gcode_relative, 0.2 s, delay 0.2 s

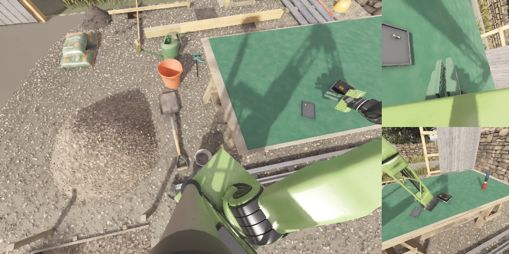R 889 10 70, 30 82 -49, 45 34 83, 6. Base. Camera -21 235 713, 25 26 -93, 72 -69 0

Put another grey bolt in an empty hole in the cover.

G91 G1 X17.9 Y-3.9 Z-0.2 A-7.7 B-7.6 C11.5 S0.0
